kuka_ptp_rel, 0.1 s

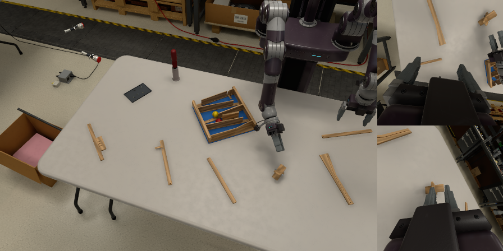R joints -13 62 55 50 157 51 133, 579 2 128, 74 49 -45, 64 -31 71, 24. L joints 8 37 4 98 0 41 -8, 488 252 330, 0 0 -100, 0 -100 0, 94. Torso joints 851. Base. Camera 1487 -102 1372, -58 -23 -78, -32 95 -4

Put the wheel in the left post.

R: PTP_REL {A1 0.15, A2 2.04, A3 -0.18, A4 -1.83, A5 0.39, A6 -0.04, A7 -0.13}
L: PTP_REL {A1 0.01, A2 0.15, A3 0.09, A4 -0.01, A5 0.00, A6 -0.23, A7 -0.01}
SET_torso({t1 1.7})
